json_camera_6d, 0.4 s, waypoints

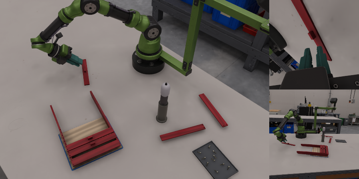R -278 -135 1312, 68 33 66, -73 37 57, 14. Camera 910, 0 -68 -73
{"arm": {"position": [-0.278, -0.135, 1.312], "rotation": [0.057, 0.869, -0.491, -0.734, 0.370, 0.570], "gripper": 0.014}}

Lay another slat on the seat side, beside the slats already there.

{"arm": {"position": [-0.265, -0.133, 1.302], "rotation": [-0.351, 0.885, -0.305, -0.816, -0.129, 0.564], "gripper": 0.035}}
